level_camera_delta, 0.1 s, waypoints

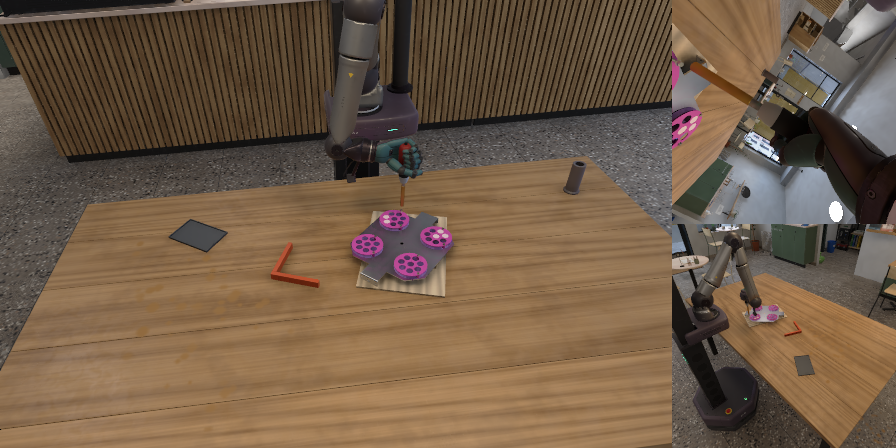R 201 676 1058, 71 15 -69, 69 5 72, 0, tips 36 62 103, 19 35 72, 5 34 71, -9 31 66, -22 31 61. Base. Camera 877, -3 62 78, 100 4 0

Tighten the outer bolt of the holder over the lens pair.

R500502498501500502500t498502499i501511484m500509487r499510486l501510489 B500500500
